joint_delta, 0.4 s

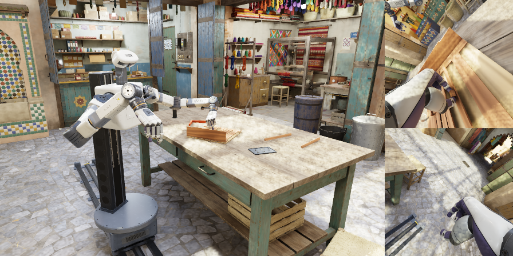R joints 59 65 -25 98 58 -96 30, 561 -461 252, 0 0 -100, 97 -26 0, 21, tips 15 22 125, 15 72 125, 7 43 75, -10 40 66, -21 39 59. L joints 24 67 -15 80 107 -89 -103, 488 464 36, 26 -3 -96, 11 99 -1, 5, tips 15 -33 124, 16 -62 125, 7 -45 64, -10 -43 57, -22 -42 52. Torso joints 581. Base. Camera 1125 -1346 609, -39 88 -28, 92 40 -1

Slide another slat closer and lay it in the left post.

R501500500500500500500499t500500500i500500500m500500500r500500500l500500500 L488506505507505505499498t501500500i500500501m500500500r500500500l500500500 B500500500
